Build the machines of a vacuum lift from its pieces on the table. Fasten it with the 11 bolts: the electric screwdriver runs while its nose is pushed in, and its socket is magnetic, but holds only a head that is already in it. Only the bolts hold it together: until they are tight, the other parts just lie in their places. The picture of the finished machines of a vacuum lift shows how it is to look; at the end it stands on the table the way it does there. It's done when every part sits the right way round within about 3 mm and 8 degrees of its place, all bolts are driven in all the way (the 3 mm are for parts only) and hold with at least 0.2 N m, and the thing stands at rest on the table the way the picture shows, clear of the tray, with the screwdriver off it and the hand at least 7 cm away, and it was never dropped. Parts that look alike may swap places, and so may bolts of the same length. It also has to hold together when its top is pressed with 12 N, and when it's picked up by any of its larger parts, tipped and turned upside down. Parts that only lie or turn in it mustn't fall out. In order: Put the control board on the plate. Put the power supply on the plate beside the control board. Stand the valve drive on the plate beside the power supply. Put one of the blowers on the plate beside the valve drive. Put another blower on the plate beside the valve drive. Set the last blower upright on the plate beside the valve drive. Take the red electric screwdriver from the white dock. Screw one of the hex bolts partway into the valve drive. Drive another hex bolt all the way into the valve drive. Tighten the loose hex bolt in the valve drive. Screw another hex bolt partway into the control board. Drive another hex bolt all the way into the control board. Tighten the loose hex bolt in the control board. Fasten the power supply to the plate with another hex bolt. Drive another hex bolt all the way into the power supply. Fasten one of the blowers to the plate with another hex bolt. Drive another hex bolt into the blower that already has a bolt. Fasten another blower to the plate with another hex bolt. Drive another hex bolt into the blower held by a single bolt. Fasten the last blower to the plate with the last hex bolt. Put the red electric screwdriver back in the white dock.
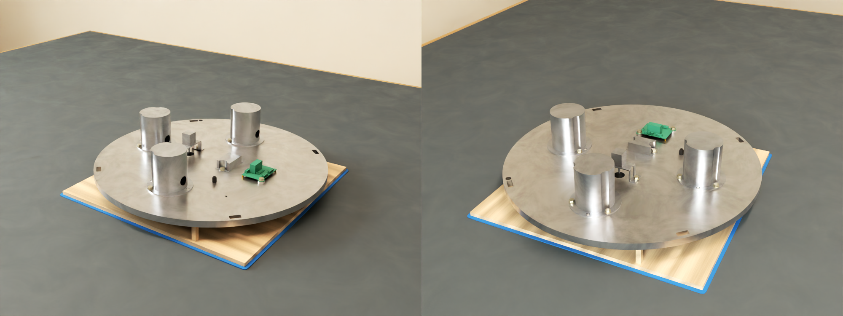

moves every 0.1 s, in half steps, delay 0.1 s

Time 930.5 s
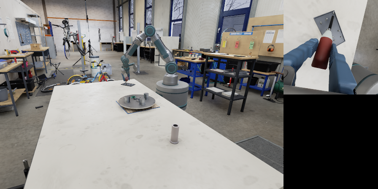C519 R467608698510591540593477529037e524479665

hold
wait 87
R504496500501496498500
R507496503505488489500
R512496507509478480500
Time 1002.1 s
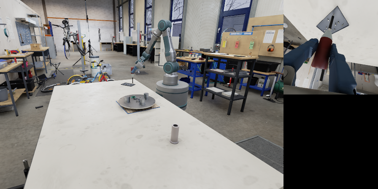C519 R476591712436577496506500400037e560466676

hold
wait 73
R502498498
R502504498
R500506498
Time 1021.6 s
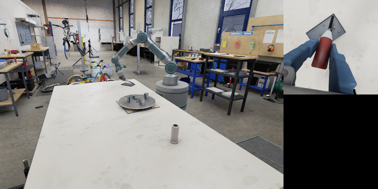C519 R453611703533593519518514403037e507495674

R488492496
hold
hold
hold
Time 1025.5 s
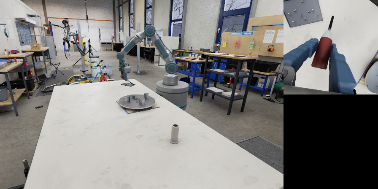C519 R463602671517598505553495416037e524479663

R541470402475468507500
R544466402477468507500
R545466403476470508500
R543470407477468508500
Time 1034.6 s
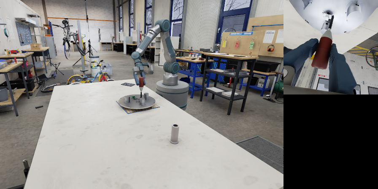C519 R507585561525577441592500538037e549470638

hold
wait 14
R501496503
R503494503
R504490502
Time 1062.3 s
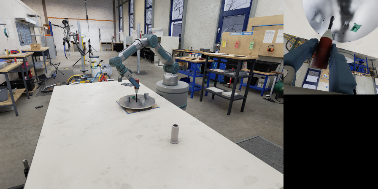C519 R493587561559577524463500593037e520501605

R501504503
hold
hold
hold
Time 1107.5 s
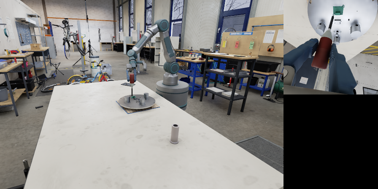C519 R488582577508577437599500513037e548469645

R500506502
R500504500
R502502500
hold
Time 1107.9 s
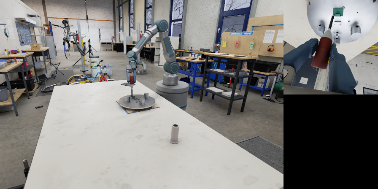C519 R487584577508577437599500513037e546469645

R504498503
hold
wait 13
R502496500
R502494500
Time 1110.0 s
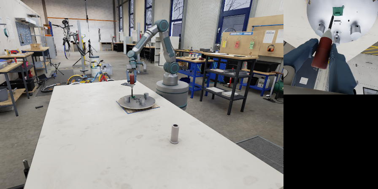C519 R488583577508577437599500513037e547469645

R502500500
R502502502
R502500502
R502498502
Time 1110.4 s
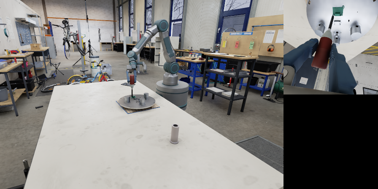C519 R488584577508577437599500513037e547469645

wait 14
R502498502
hold
R502498502
R500498502
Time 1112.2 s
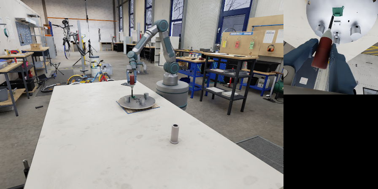C519 R488584577508577437599500513037e546469645

R500500500
R502500500
hold
R504498502
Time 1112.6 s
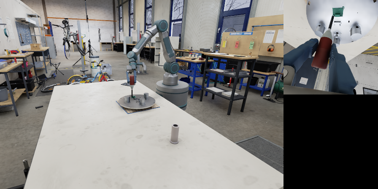C519 R488585577508577437599500513037e546470644

hold
hold
hold
hold
hold
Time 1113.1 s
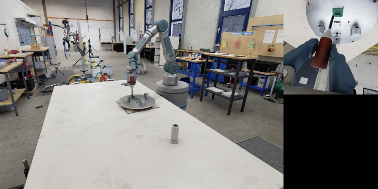C519 R488585577508577437599500513037e546470644

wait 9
R502496500
R502494500
R500492502
hold
hold
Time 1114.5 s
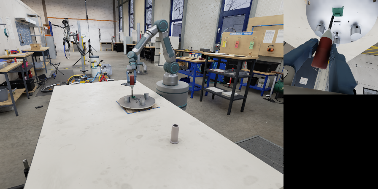C519 R488585577508577437599500513037e546469644

hold
R504498501
hold
R502498502
hold
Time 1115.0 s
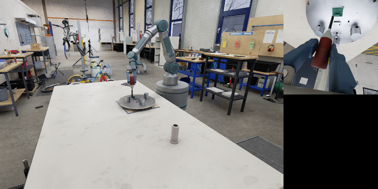C519 R488585577508577437599500513037e546470644

R502498502
hold
hold
hold
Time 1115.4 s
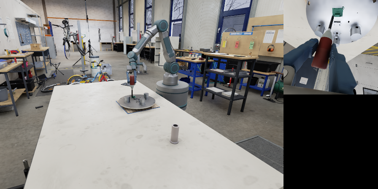C519 R488585577508577437599500513037e546470645

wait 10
R502496500
R502494498
hold
R500494500
R500496502
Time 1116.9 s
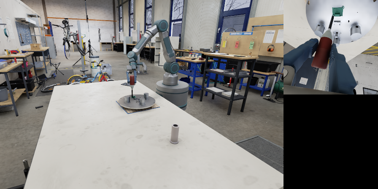C519 R488585577508577437599500513037e546470644

hold
R502498502
hold
R502498500
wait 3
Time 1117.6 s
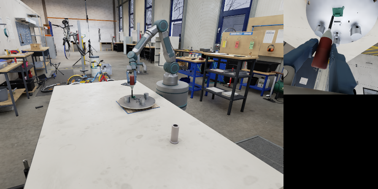C519 R488585577508577437599500513037e546470644

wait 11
R502496502
R502494502
hold
hold
hold
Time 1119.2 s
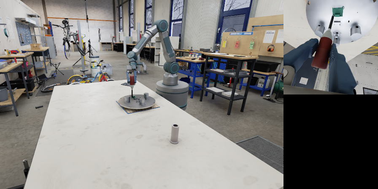C519 R488585577508577437599500513037e546470644

R502498502
hold
R502498500
R502498500
hold
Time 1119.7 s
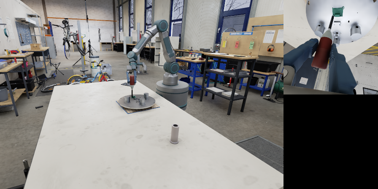C519 R488585577508577437599500513037e546470644

R500500500
hold
hold
hold
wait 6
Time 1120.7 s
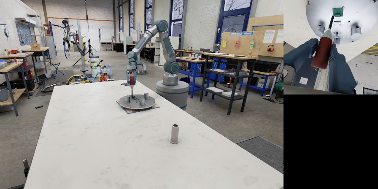C519 R488585577508577437599500513037e546470644

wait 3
R502498500
R502496502
hold
R504494503
R504494502
hold
R500496502
R500498502
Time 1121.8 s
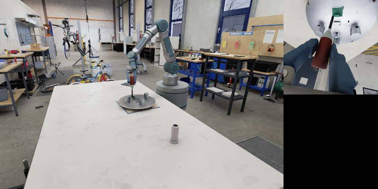C519 R488585577508577437599500513037e546469645

hold
R502498502
hold
hold
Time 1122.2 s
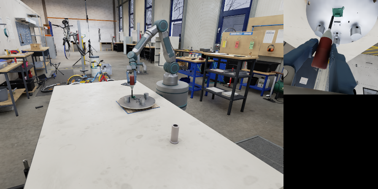C519 R488585577508577437599500513037e546470644

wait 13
R500494500
hold
hold
hold
R504496503
R504498503
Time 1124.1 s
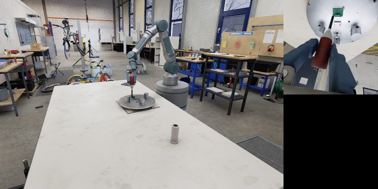C519 R488585577508577437599500513037e546470644

hold
R502498500
R500500500
hold
hold
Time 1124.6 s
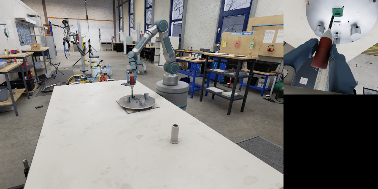C519 R488585577508577437599500513037e546470644

hold
hold
hold
R502498500
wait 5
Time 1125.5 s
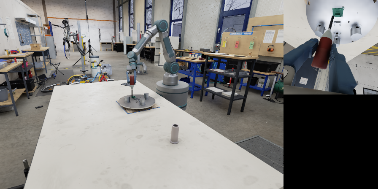C519 R488585577508577437599500513037e546470644

hold
hold
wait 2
R502500500
R502504500
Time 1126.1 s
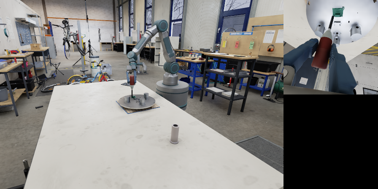C519 R488585577508577437599500513037e546470644

hold
R502504500
R502504500
R502504500
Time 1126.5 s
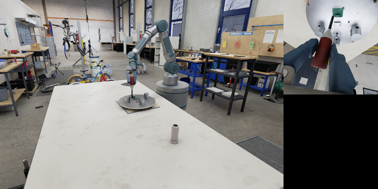C519 R488586577508577437599500513037e545470644

hold
hold
hold
hold
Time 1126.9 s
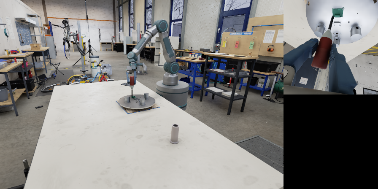C519 R488586577508577437599500513037e545470644

hold
hold
hold
hold
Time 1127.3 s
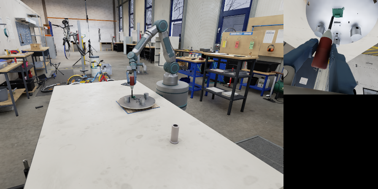C519 R488586577508577437599500513037e545470644

hold
R502502500
hold
hold
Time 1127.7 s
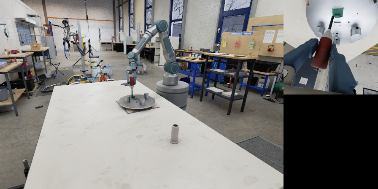C519 R488586577508577437599500513037e545470644

hold
hold
hold
hold
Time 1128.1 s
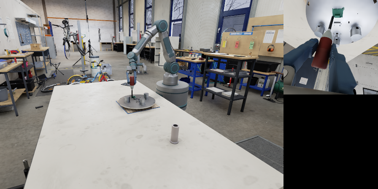C519 R488586577508577437599500513037e545470644

hold
hold
hold
R502496500
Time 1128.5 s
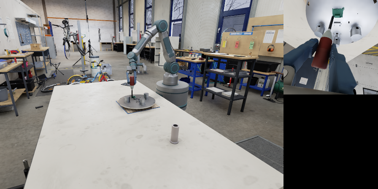C519 R488586577508577437599500513037e545470644

R500492502
R500486502
R500478500
R502470498
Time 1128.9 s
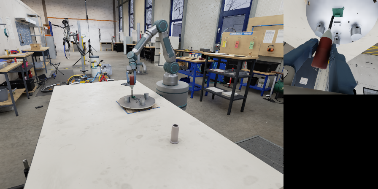C519 R487585577509577437599500513037e545470644

R502472498
R500480500
hold
hold
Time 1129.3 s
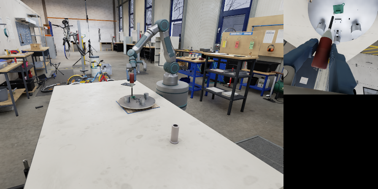C519 R487581576508577437599500513037e548469645

hold
hold
hold
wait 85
R502484500
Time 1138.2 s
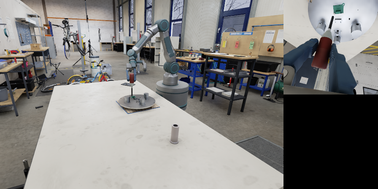C519 R487581576508577437599500513037e548469645

R502468502
R496460528500508502500
R492464563500518502500
R490478591498526500500
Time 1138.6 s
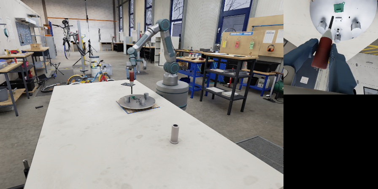C519 R487576578507577437599500511037e552467647

R491490602500530500500
R488496604500532500500
R486496603502534500500
R485496606502534500500
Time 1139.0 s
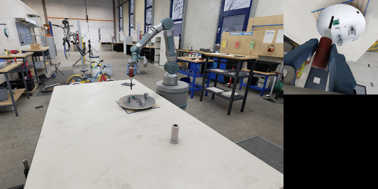C519 R484573599493576436599500489037e562465655

R486498608502532500500
R486500608502532501500
R486500606502534501500
R485498607500534500500
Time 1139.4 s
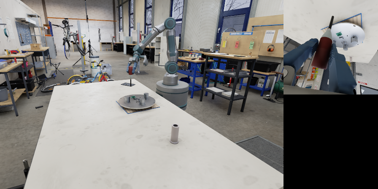C519 R481573622478577440594500466037e569464659

R486498609500532500500
R485498607502532499500
R485498604503534501500
R485498604503534501500
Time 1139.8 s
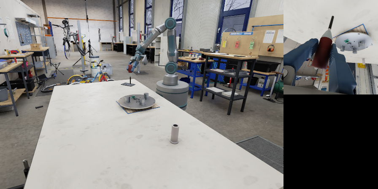C519 R478573645464576446583500444037e571463660

R489498604503532500500
R488496605502532499500
R488494606500534500500
R489496607501534501500
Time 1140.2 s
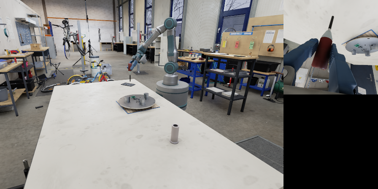C519 R475573667453576456568500426037e571463662

R490500605503534500500
R490512601503532500500
R490528595502528501500
R495554563502520501500
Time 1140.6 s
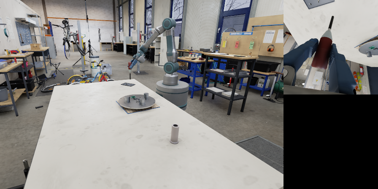C519 R472574689444577469548500412037e568464666

R500576527
R503570503
R503548499
R503522499
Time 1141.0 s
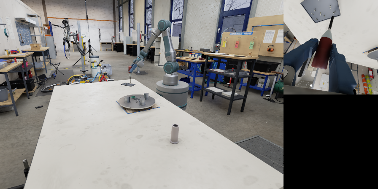C519 R471588698441576474540500408037e558467675

hold
hold
hold
hold
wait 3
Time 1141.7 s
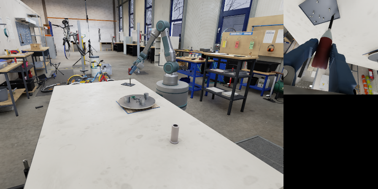C519 R471591698441577474540500408037e556468677

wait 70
R504498500
R503504499
R503506499
R501506498
R504502502
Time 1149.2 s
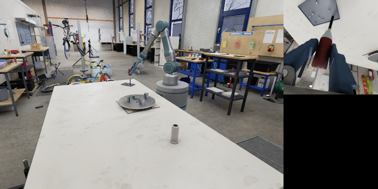C519 R471593698441577474540500408037e554468678

R509500504500496500500
R515500511500490500500
R519498517502482501500
R524498523500478500500
